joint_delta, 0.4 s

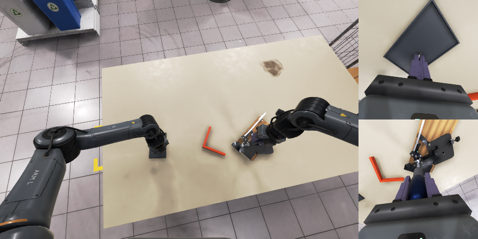R joints 95 67 -121 115 -65 -10 -30, 379 -367 181, 1 -1 -100, -26 -97 1, 35. L joints 57 25 -99 89 -65 -28 6, 368 105 15, -2 -1 -100, 59 -81 -1, 2. Torso joints 509. Base. Head 0 69. Camera 216 0 856, 36 0 -93, 0 -100 0

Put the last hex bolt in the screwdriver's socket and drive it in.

R495500498500508495499465 L515522512548484504506502 B500500500 E500500
